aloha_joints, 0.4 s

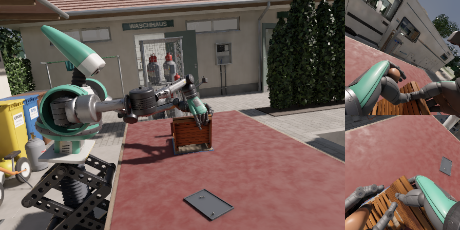R joints 104 14 -84 68 73 -93 126, 635 -8 166, 5 46 -88, 36 -83 -42, 0, tips 28 48 123, 19 71 123, 2 51 127, -12 53 120, -28 102 103. L joints 58 31 -41 83 90 -31 41, 677 27 196, 5 -97 -25, -100 -4 -3, 39, tips 11 -9 124, 21 -62 126, 4 -63 125, -13 -63 121, -27 -65 109. Torso joints 180. Base. Camera 358 -1144 481, 12 97 -22, 99 -14 -9
[1.014, 0.547, -0.709, 1.443, 1.566, -0.535, 0.714, 0.40, 0.011, -0.009, 0.124, 0.021, -0.062, 0.126, 0.004, -0.063, 0.125, -0.013, -0.063, 0.121, -0.027, -0.065, 0.109, 1.810, 0.243, -1.474, 1.188, 1.271, -1.631, 2.203, 0.00, 0.028, 0.048, 0.123, 0.019, 0.071, 0.123, 0.002, 0.051, 0.127, -0.012, 0.053, 0.120, -0.028, 0.102, 0.103, 0.180, 0.000, 0.000, 0.000]

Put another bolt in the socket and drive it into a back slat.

[1.007, 0.536, -0.713, 1.445, 1.560, -0.520, 0.713, 0.23, 0.015, -0.032, 0.124, 0.021, -0.062, 0.125, 0.004, -0.063, 0.125, -0.013, -0.063, 0.121, -0.028, -0.065, 0.109, 1.814, 0.230, -1.480, 1.182, 1.267, -1.632, 2.196, 0.00, 0.023, 0.087, 0.098, 0.020, 0.055, 0.120, 0.005, 0.035, 0.117, -0.012, 0.054, 0.121, -0.028, 0.103, 0.103, 0.180, 0.000, 0.000, 0.000]
